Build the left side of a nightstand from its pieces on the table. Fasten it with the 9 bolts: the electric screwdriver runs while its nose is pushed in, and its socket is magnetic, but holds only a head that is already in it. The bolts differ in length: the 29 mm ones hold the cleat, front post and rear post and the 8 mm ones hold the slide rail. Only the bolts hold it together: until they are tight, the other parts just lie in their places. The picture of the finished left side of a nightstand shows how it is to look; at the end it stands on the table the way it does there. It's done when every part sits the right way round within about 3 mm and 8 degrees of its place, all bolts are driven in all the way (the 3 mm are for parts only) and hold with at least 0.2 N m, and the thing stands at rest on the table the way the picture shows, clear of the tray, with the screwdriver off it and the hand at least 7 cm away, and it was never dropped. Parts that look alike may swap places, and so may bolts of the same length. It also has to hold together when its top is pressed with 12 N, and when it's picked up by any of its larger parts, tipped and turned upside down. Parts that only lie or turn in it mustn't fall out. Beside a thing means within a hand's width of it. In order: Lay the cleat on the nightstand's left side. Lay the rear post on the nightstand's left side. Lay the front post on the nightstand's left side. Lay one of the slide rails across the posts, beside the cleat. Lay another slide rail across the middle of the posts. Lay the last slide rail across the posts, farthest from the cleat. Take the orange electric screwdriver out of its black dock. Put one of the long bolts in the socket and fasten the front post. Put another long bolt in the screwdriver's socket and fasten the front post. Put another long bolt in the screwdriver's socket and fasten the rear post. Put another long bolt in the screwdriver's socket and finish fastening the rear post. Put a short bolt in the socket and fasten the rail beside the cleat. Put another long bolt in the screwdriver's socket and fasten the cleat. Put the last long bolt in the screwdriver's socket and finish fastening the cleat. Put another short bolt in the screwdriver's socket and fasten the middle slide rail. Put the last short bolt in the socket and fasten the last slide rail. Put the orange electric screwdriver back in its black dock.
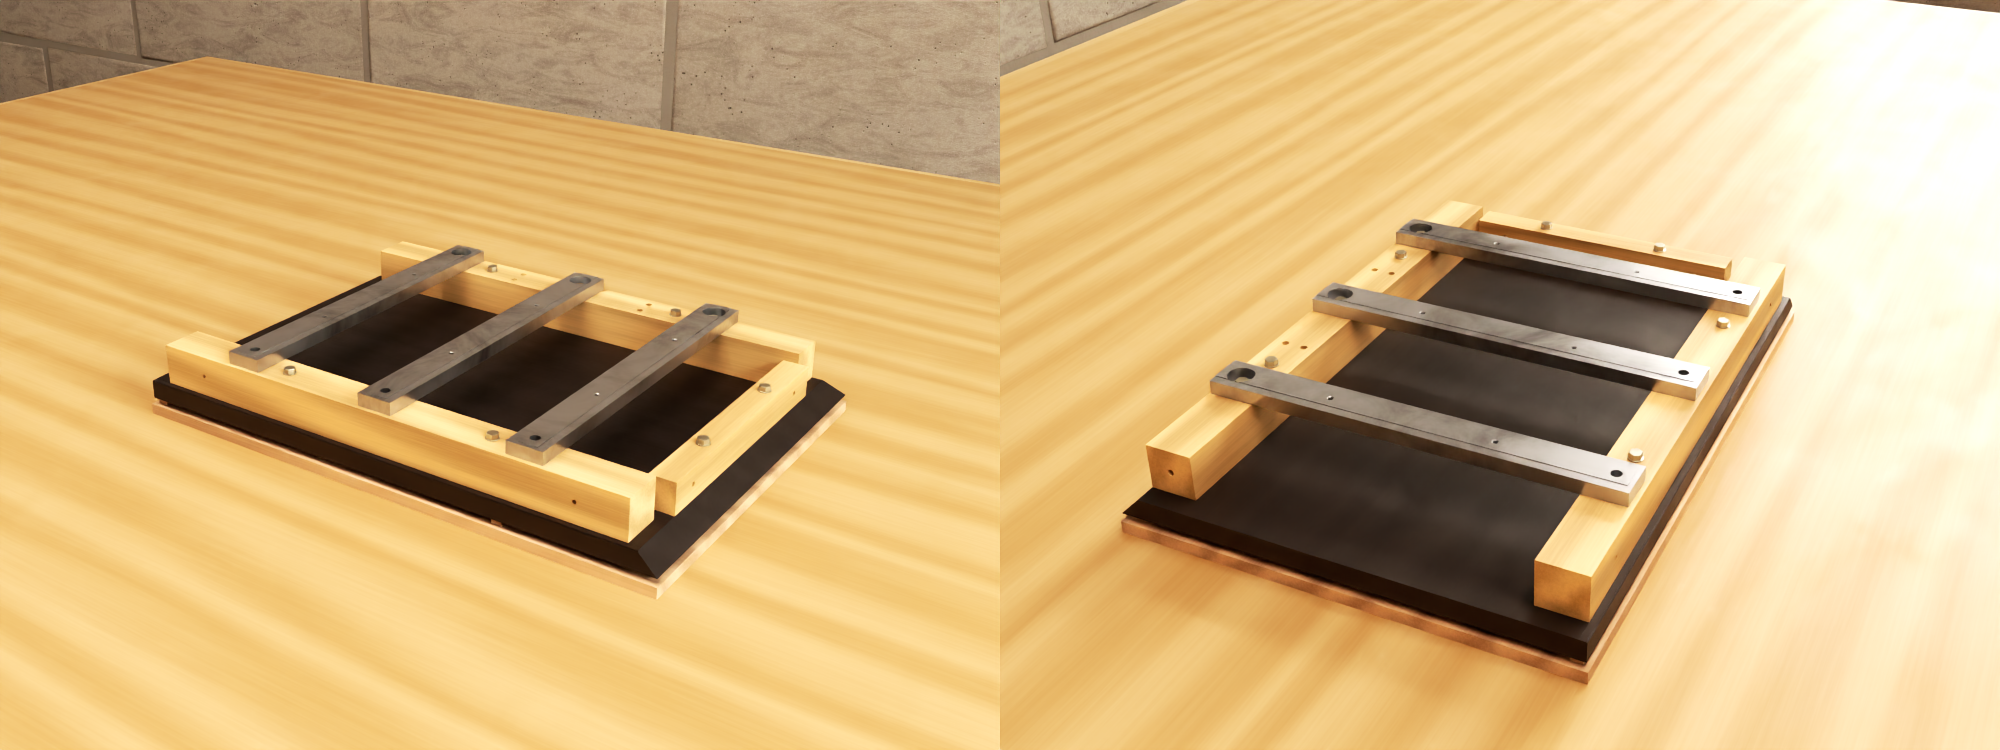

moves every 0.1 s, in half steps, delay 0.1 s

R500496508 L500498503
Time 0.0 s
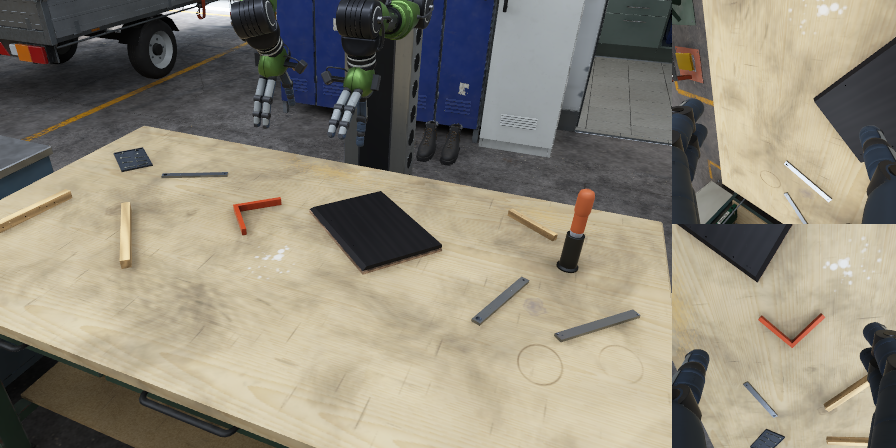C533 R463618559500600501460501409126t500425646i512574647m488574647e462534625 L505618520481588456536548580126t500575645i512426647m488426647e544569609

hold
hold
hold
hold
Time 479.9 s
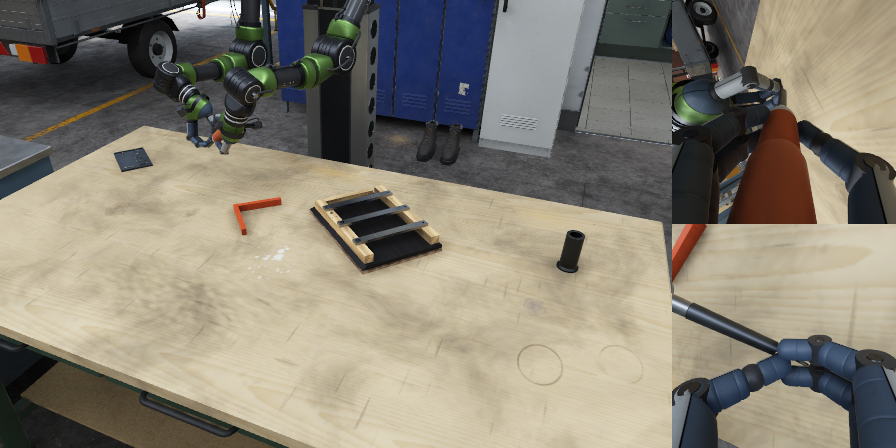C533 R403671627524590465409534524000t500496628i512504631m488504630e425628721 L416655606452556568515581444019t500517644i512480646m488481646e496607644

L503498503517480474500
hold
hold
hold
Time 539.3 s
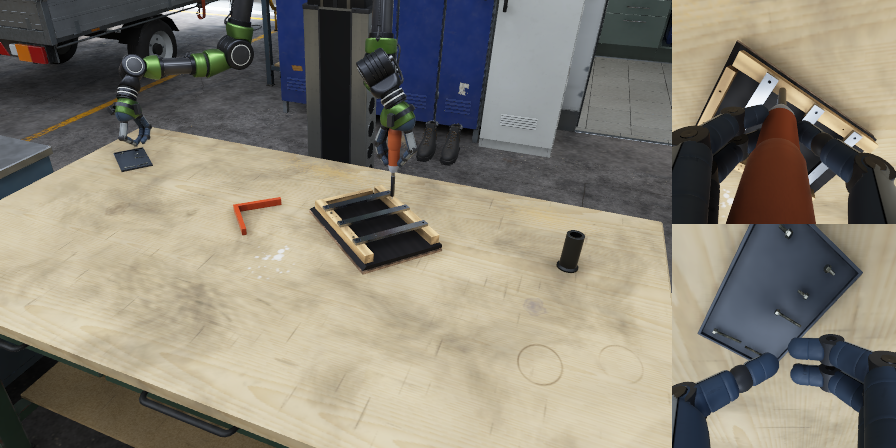C533 R340682654512599492536503593007t500487630i512512631m488512630e413626721 L536656569499600498581500442021t500518644i512478646m488480647e532625663

Lt500503500i500496500m500496500
Lt500506500i500495500m500494500
Lt500508501m500495500
Lt500506501i500499500
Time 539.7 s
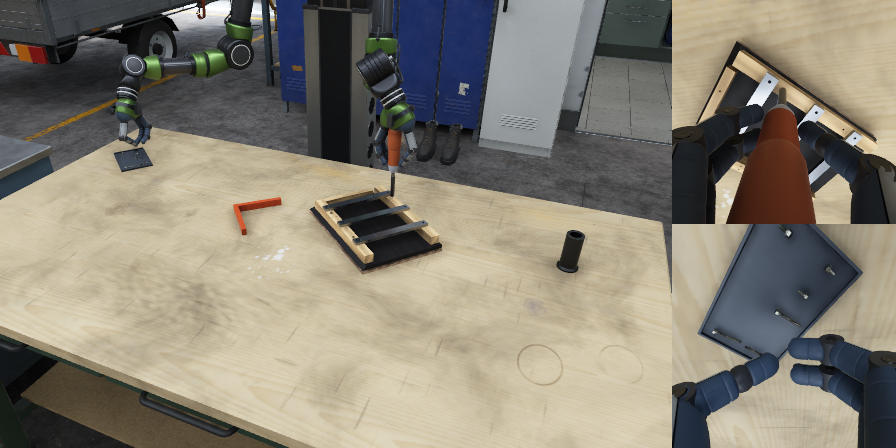C533 R340682654512599492536503593007t500487630i512512631m488512630e413626721 L536656569499600498581500442032t500523645i512473646m488475647e532625663

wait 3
L503504503501500499500
hold
L504504504503500497500
hold
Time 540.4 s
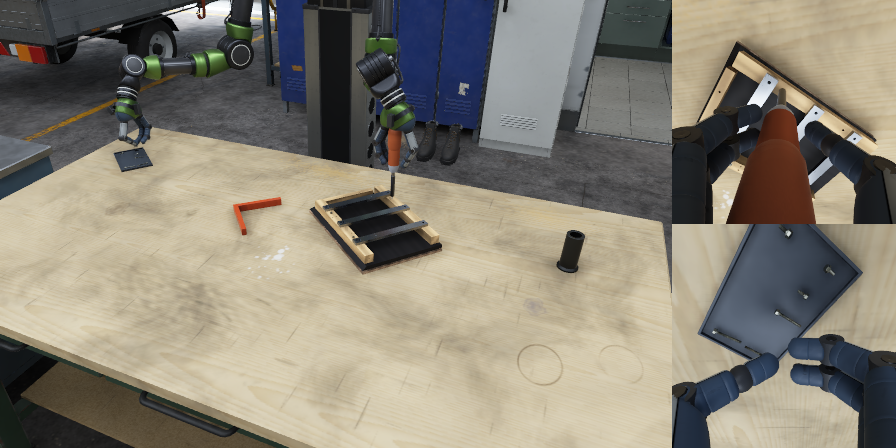C533 R340682654512599492536503593007t500487630i512512631m488512630e413626721 L536656569499600498581500442036t500527645i512474646m488474647e532625663

hold
hold
Lt500497500i500503500m500503500
Lt500495500i500504500m500505500
Li500504500
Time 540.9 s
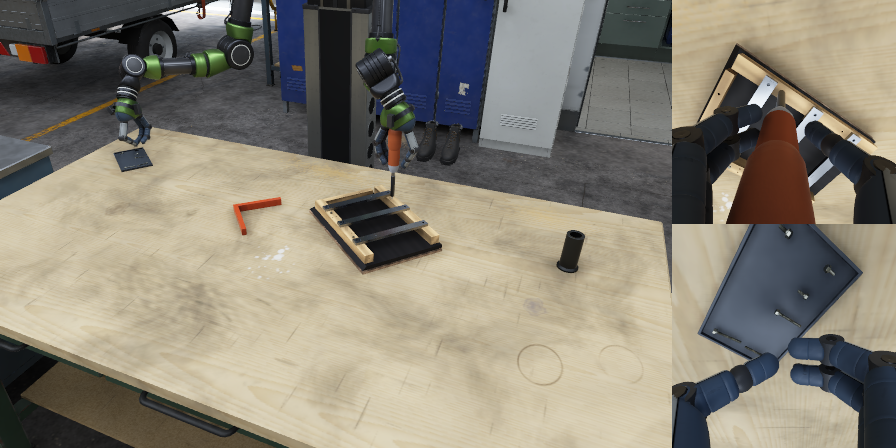C533 R340682654512599492536503593007t500487630i512512631m488512630e413626721 L536656570500600499581499442033t500525645i512475646m488475647e532625663

Lt500495500i500504500m500505500
Lt500495500i500504500m500501500
Lt500495500i500504500m500500499
Lt500495500i500499500m500499500
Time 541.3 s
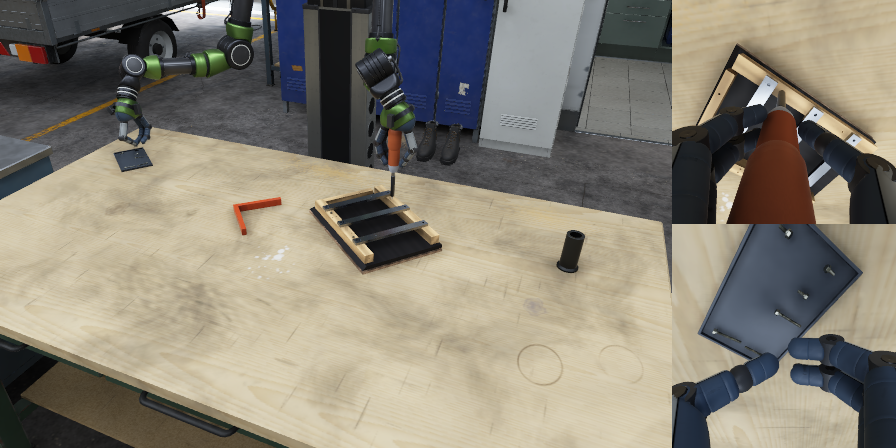C533 R340682654512599492536503593007t500487630i512512631m488512630e413626721 L536656570500600499581499442024t500519645i512478647m488477647e532625663

Lt500497499i500502499m500504499
Lt500489495i500510497m500511497
Lt500482491i500517494m500518494
Lt500479489i500519493m500519493
hold
Lm500518494
Lt500480491
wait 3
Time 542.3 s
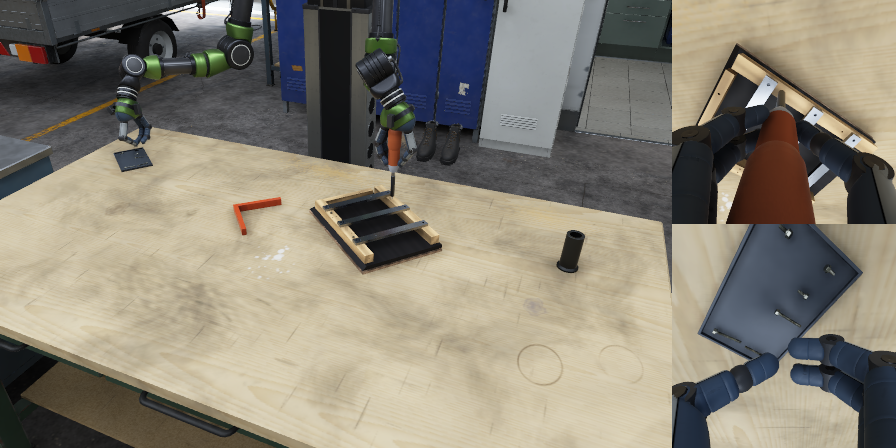C533 R340682654512599492536503593007t500487630i512512631m488512630e413626721 L536656570500600499581499442019t500516644i512479646m488479646e532625663

hold
L501504501
L501510501
L501516501
L500520503
L500520503
L500522503
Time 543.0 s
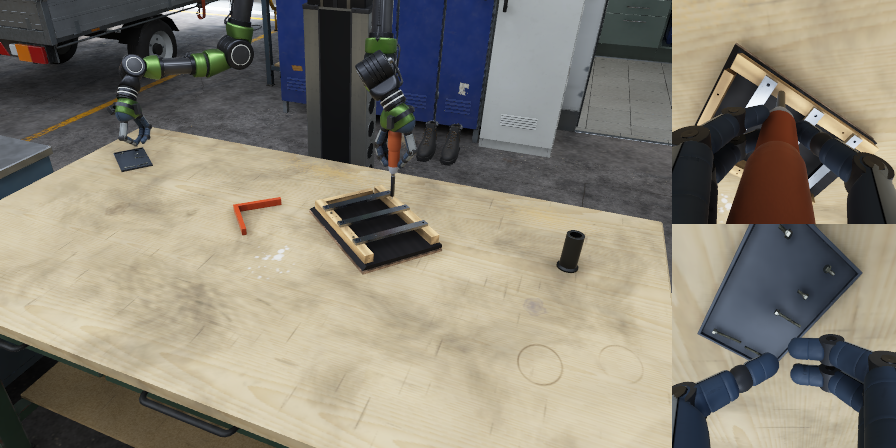C533 R340682654512599492536503593007t500487630i512512631m488512630e413626721 L536657570500600499581499442019t500516644i512480646m488480646e532625663

L501524501
Lt500480490i500517494
L503526503
L503526503
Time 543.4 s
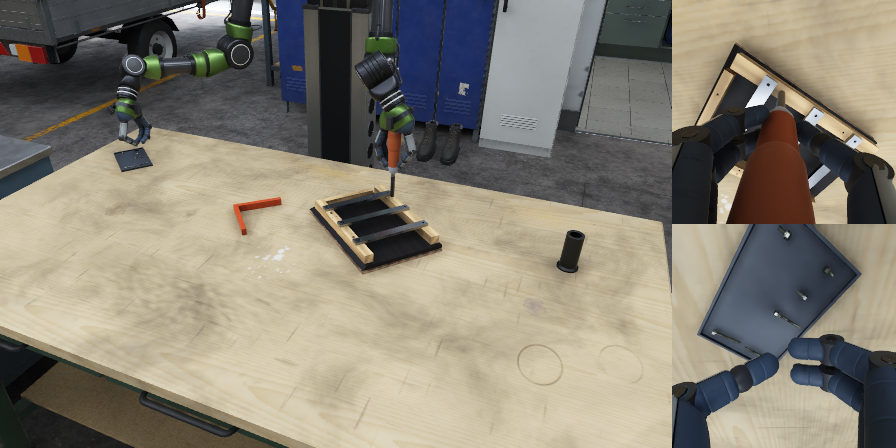C533 R340682655512599492536503593007t500487630i512512631m488512630e413626720 L536657569500600499581499442019t500516644i512479646m488480646e532625662

L501528504501500501500
hold
hold
hold
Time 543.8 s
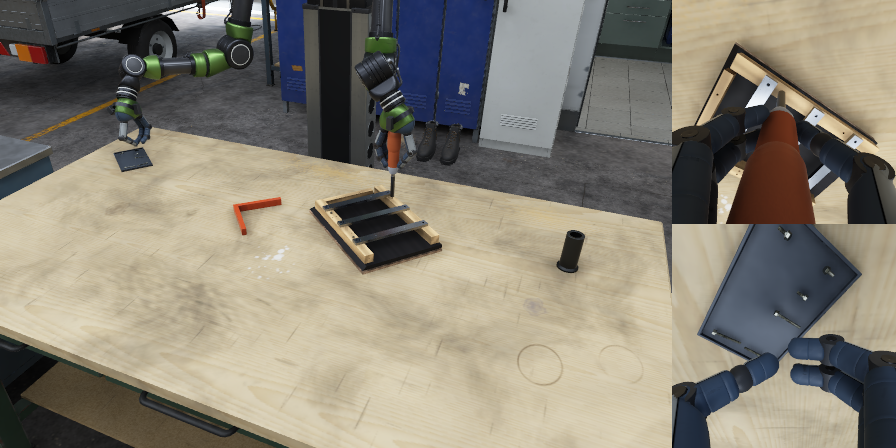C533 R340682655512599492536503593007t500487630i512512631m488512630e413626720 L536657569500600499581499442019t500516644i512480646m488480646e532625662

hold
hold
hold
hold
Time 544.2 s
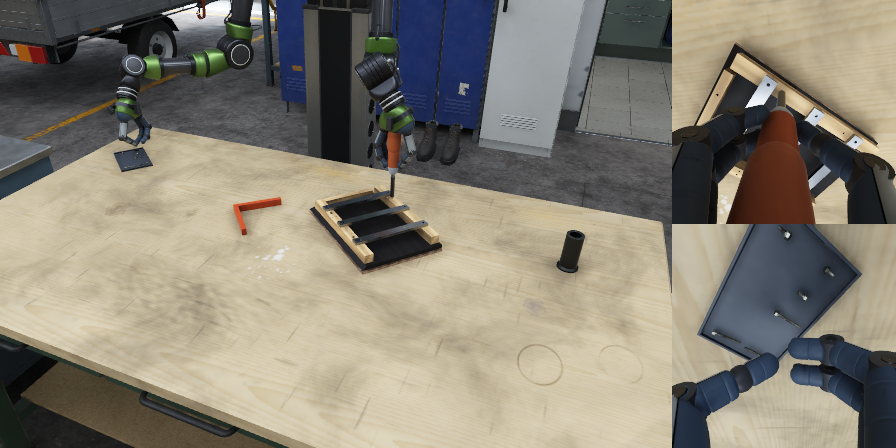C533 R340682655512599492536503593007t500487630i512512631m488512630e413626720 L536657569500600499581499442019t500516644i512480646m488480646e532625662

hold
L503526503
R501502499
R499512499 L503528503
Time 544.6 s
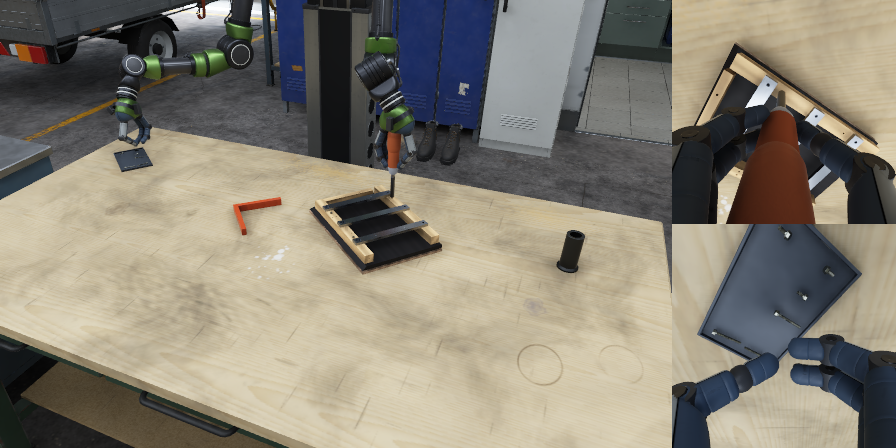C533 R340682655512599492536503593007t500487630i512512631m488512630e413626720 L536658569500600499581499442019t500516644i512480646m488480646e532625662

R494524500
R492540500
R493546501
R493546501
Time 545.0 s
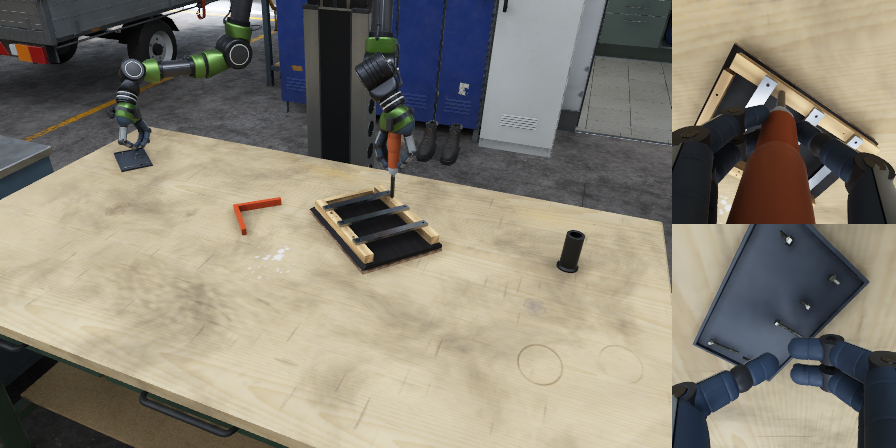C533 R339687655512599492536503593007t500487630i512512631m488512630e412626720 L536658569500600499581499442019t500516644i512480646m488480646e532625662

R496538501 L501528504
R497526500499500501500
R501516499
hold
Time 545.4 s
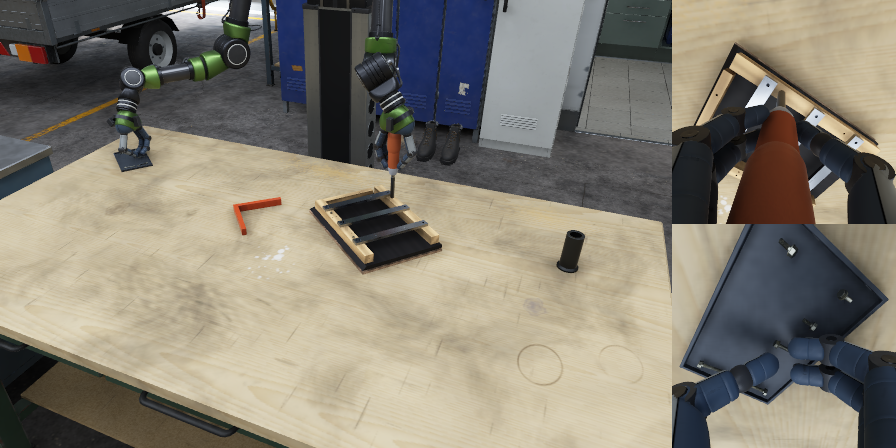C533 R338693655512599492536503593007t500487630i512512631m488512630e411625719 L536658569500600499581499442019t500516644i512480646m488480646e532625662

hold
L501528504
hold
hold
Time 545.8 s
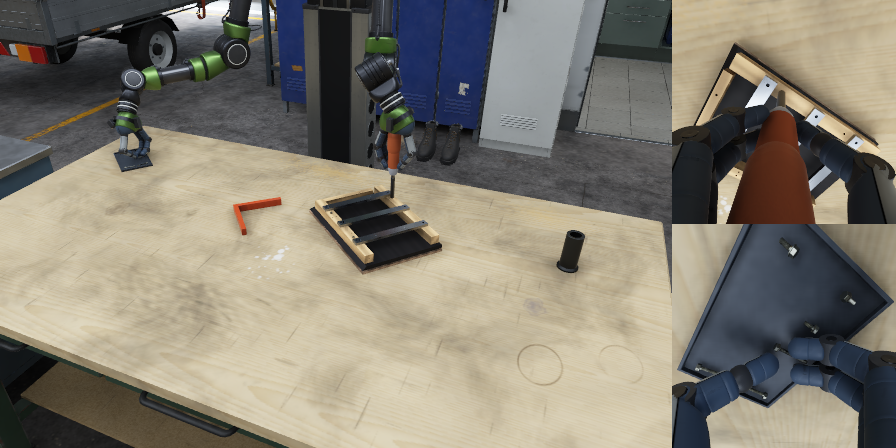C533 R338693655512599492536504593007t500487630i512512631m488512630e411625719 L536658569500600499581499442019t500516644i512480646m488480646e532625662

hold
L501528504
hold
R501500499
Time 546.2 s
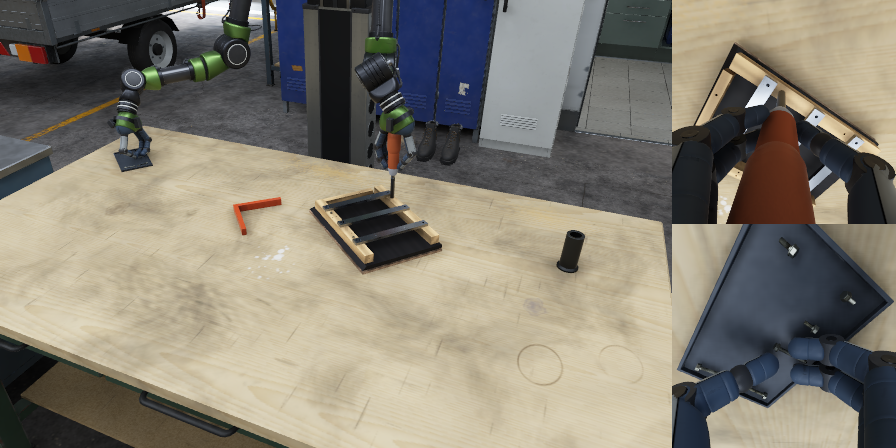C533 R338693655512599492536504593007t500487630i512512631m488512630e411625719 L536658569500600499581499442019t500516644i512480646m488480646e532625663

R501502499
R501504499 L501528504
R501504499
R501504499
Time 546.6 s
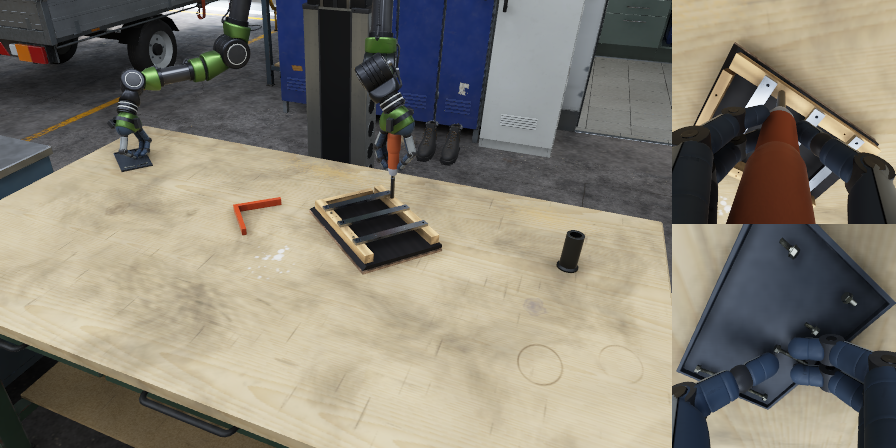C533 R338694655512599492536504593007t500487630i512512631m488512630e411625719 L536658569500600499581499442019t500516644i512480646m488480646e532625663

L501528504
R503504500
R504506499 L501528504
hold
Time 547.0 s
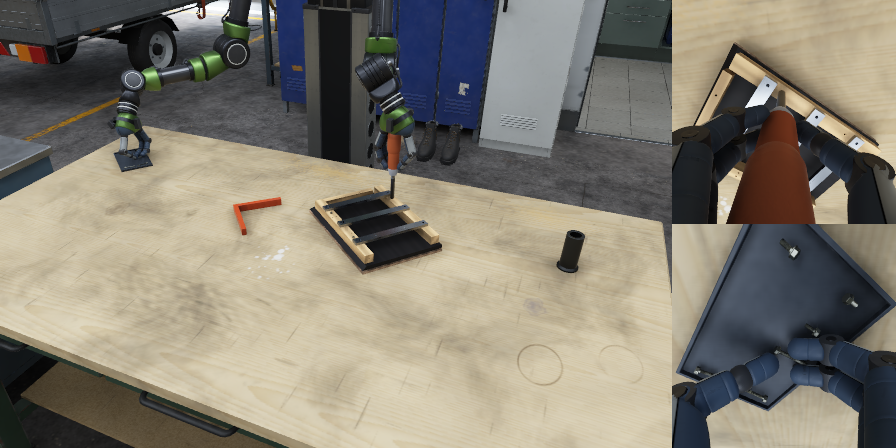C533 R338694655512599492536504593007t500487629i512511630m488511630e411625719 L536659569500600499581499442019t500516644i512480646m488480646e532625663

R501498499m500500501 L501528504
hold
L501528504
Ri500500501
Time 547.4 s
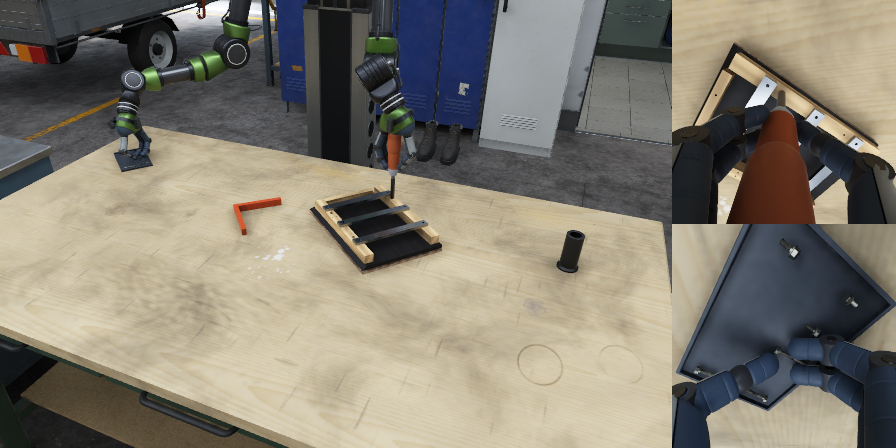C533 R338694655512599492536503593007t500487629i512512630m488511630e411625719 L536659569500600499581499442019t500516644i512480646m488480646e532625663

hold
R504500499
L501530504
Rm500501500
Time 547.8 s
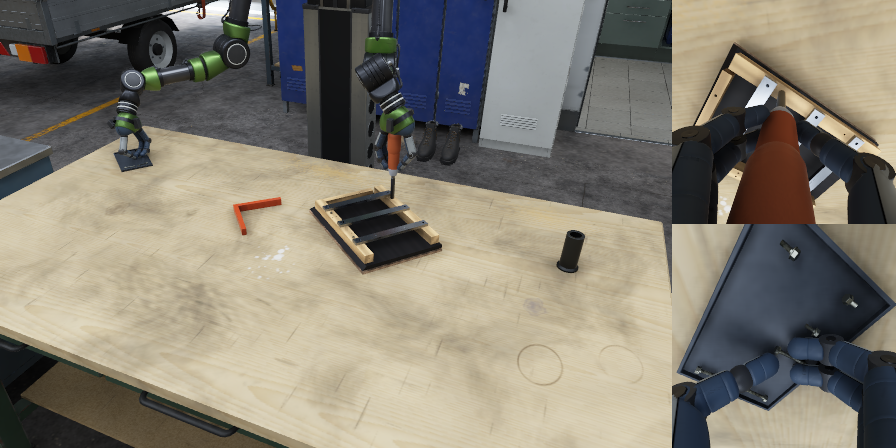C533 R338694655512599492536504593007t500487629i512511631m488511631e411625719 L536659569500600499581499442019t500516644i512480646m488480646e532625663

hold
Ri500501500
R504502499t500501500i500499500m500500501
Rt500505500i500495500m500495500
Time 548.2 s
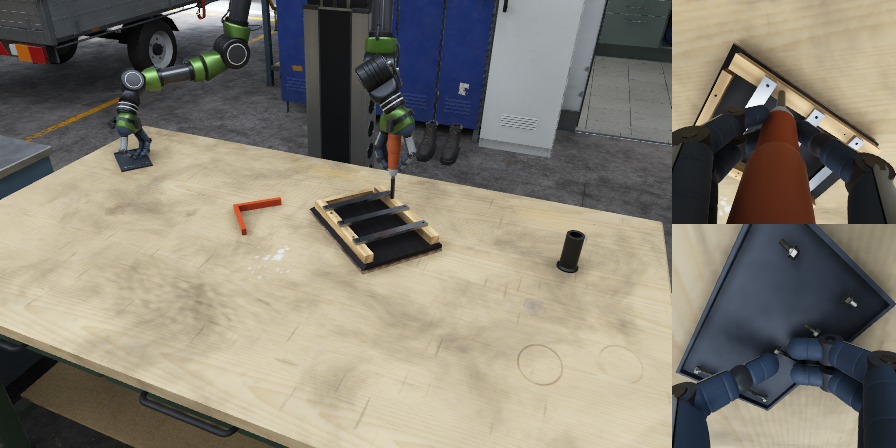C533 R338694655512599492536504593007t500488629i512511630m488512631e411625719 L536659569500600499581499442019t500516644i512480646m488480646e532625663

hold
Rt500505500i500495500m500495500
Rt500501500i500500501m500499500
Rt500502499i500499500m500498499
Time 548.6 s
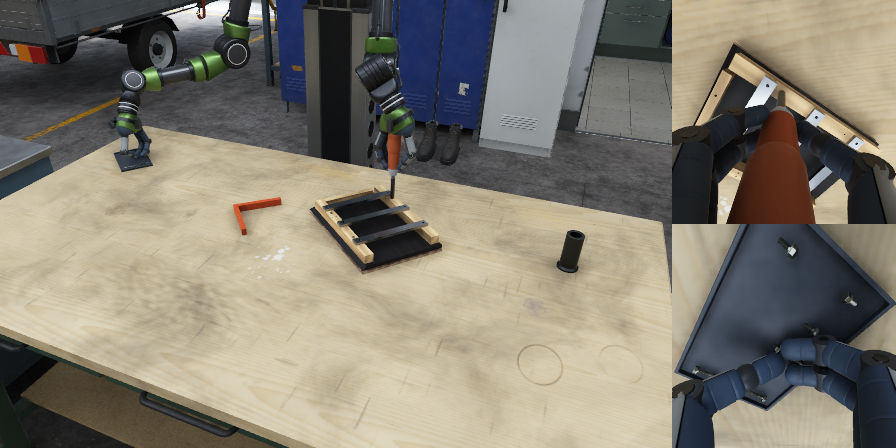C533 R338694655512599492536504593000t500493629i512506630m488507631e411625719 L536659569500600498581499442019t500516644i512480646m488480646e532625663

Rt500504497i500497498m500497498
R501502499t500505497i500496498m500496498
hold
Rt500502499i500498500
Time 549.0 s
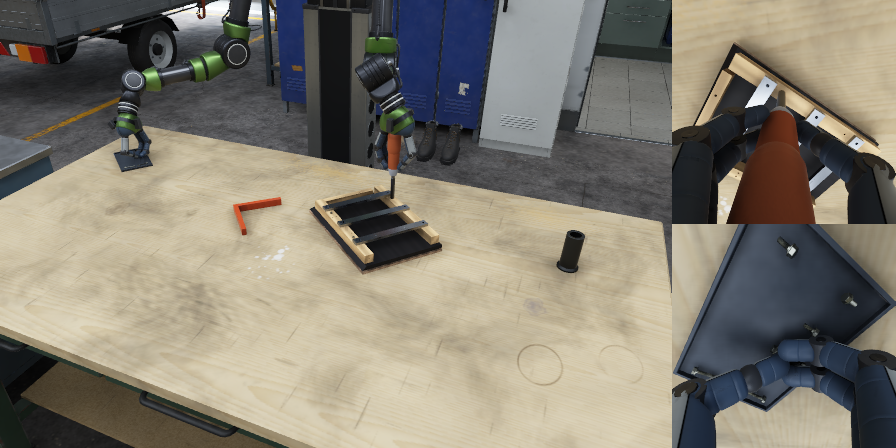C533 R338694655512599492536503593000t500496627i512504629m488505629e411625719 L536659569500600499581499442019t500516644i512480646m488480646e532625663

Rt500500501i500499500m500499500
hold
hold
Rt500501500
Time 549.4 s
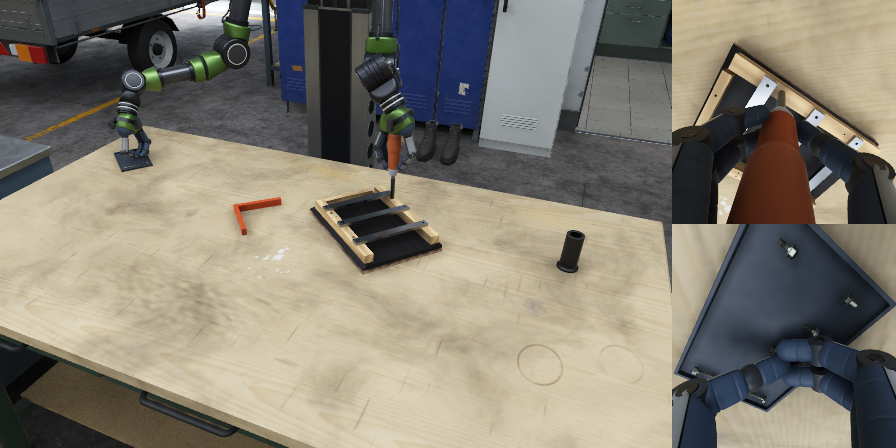C533 R338694655512599492536504593000t500496628i512504629m488505630e411625719 L536659569500600499581499442019t500516644i512480646m488480646e532625663

R503502497
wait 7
L501528504
R501500499 L501520504
R501496499 L501510504
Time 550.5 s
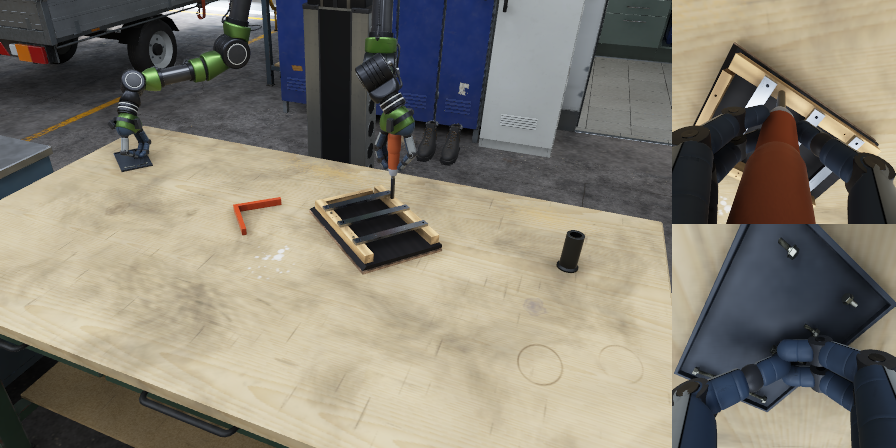C533 R338694655512599492536504593000t500496628i512504629m488505630e411625719 L536659569500600499581499442019t500516644i512480646m488480646e532625663

R501492499 L501502504
R501486499 L501494504
R504478499 L501484504
R507470501 L501478504
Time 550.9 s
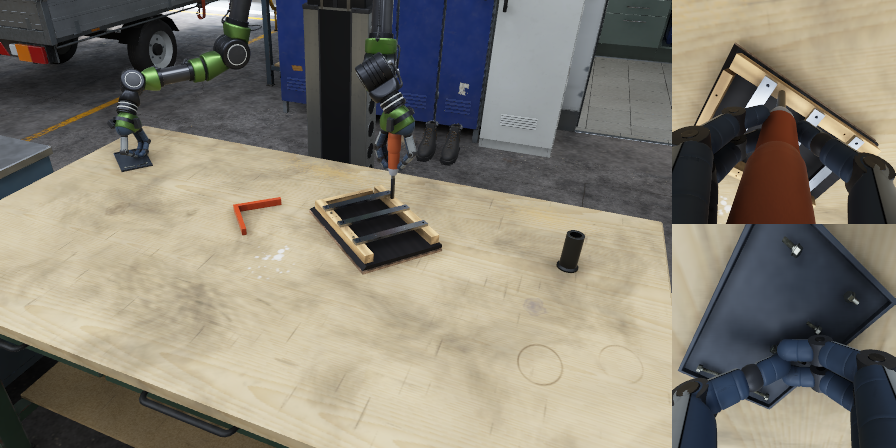C533 R338692654512599492536503593000t500496628i512504630m488505630e411625720 L536657569500600499581499442019t500516644i512480646m488480646e532625663

R513464499 L501472504
R514460497 L501460501
R518460496 L500452503
R518462496 L500450503
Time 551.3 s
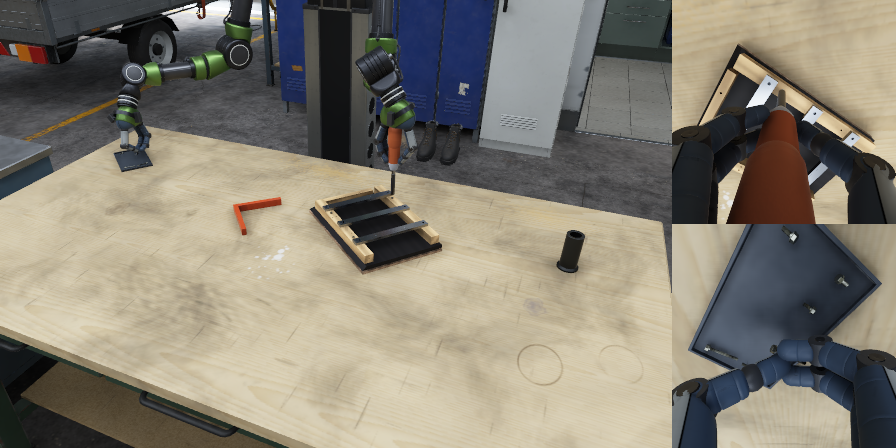C533 R340686654512599492536504593000t500496628i512504630m488505630e413626720 L536653570500600499581500442019t500516644i512480646m488480646e532625662

R518468496 L501452501
R516474496 L500456500
L500470500
hold
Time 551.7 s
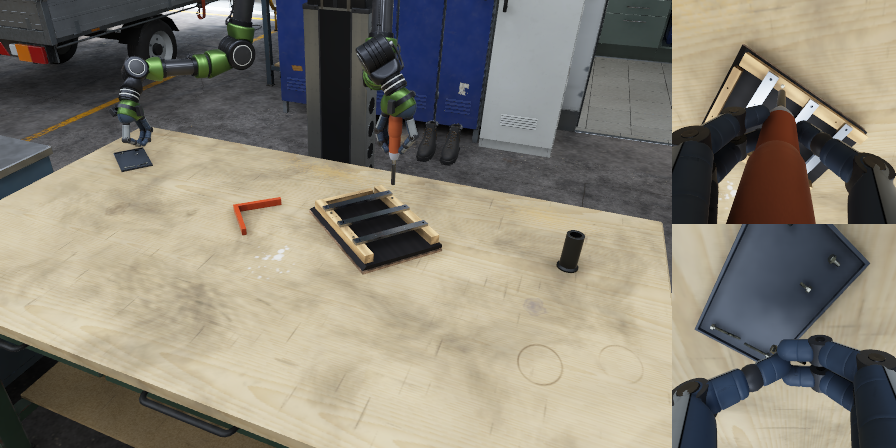C533 R342682653512599492536503593000t500496628i512504630m488505630e415626721 L536646570500600499581500442019t500516644i512480646m488480646e531624659

R503498500
hold
hold
hold
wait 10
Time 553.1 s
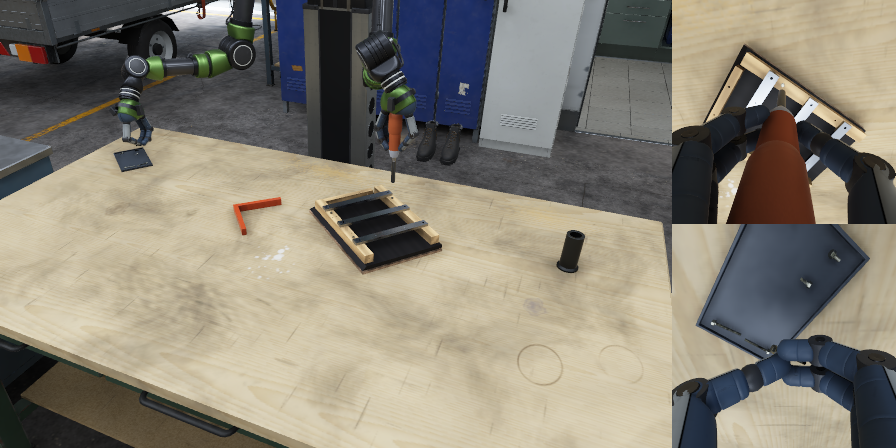C533 R343682653512599492536503593000t500496628i512504630m488505630e415626721 L536645570500600499581500442019t500516644i512480646m488480646e531624659

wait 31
R501498501
R506496497499496501500 L493496504501500501500
R514496491497492503500 L480498506503500506500
R524494482496482507500 L459498507506502511500
R535492473493474510500 L441498509507502518500
R545490466490466513500 L424498509509502523500
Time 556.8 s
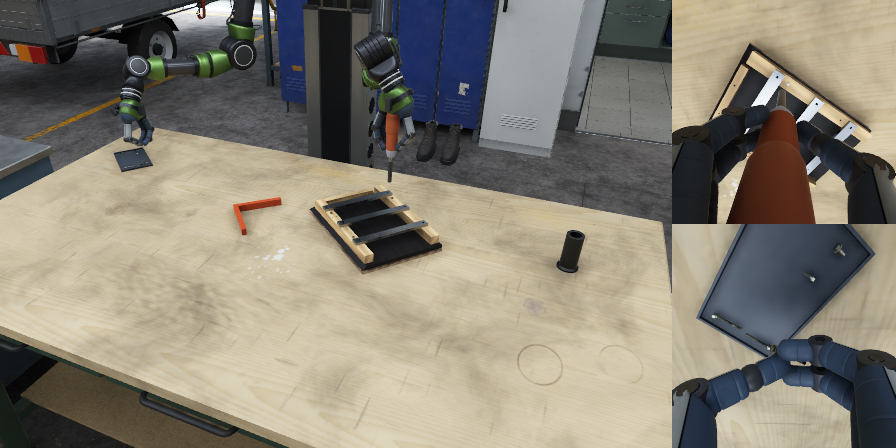C533 R345681651510599491530505595000t500496628i512504630m488505630e416627721 L532646570496600501581504441019t500516644i512480646m488480646e530624658

R552488462489460514500 L412498512511502525500
R554486457487458516500 L407500512511502525500
R555486456487456516500 L404500515513502527500t500480491
R555486456487456516500 L402500513511502528500
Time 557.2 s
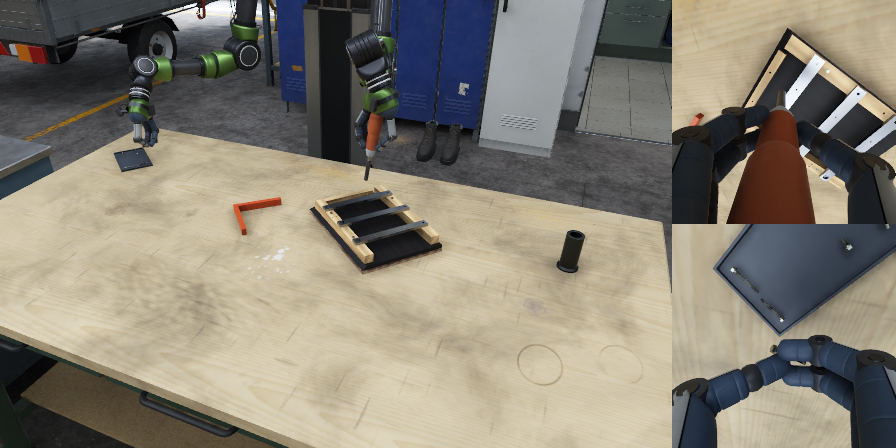C533 R353680644505599487508513599000t500496628i512504630m488505630e420627722 L518646572483598507579518441019t500516644i512480646m488480646e528622656

R556486455485456516500 L402498513511502528500
R558486456486456514500 L402500513511502528500
R558486456486456514500 L404500515511502528500
R558486456487456516500 L404500515511504528500
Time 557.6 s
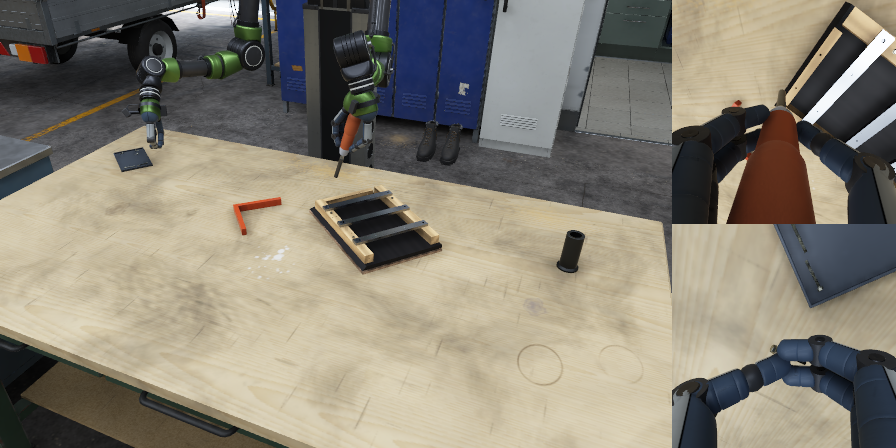C533 R361678637500598480483519597000t500496628i512504630m488505630e423628723 L501646574469594514574533442019t500516644i512480646m488480646e525621653

R556486457487456516500 L404500512511504528500
R556486457487456516500 L402500510511502528500
R555486456487458516500 L402500510511502528500
R555486456486456514500 L402500513511502528500
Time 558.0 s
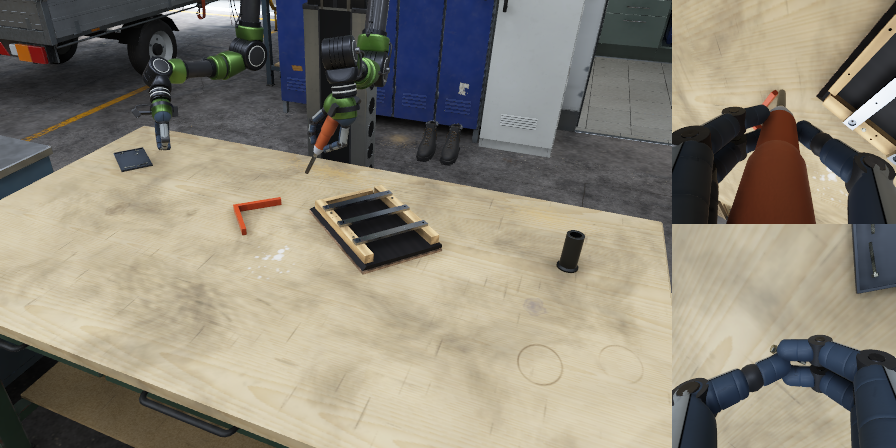C533 R370676629497596473458523588000t500496628i512504630m488505630e424628723 L485647575455587520567547443019t500516644i512480646m488480646e522620651

R555486456486456514500 L402500513511502528500
R555486456486456514500 L404500515513502527500
R555486456487456516500 L401500515511502528500
R555486456487456516500 L404500515511502528500
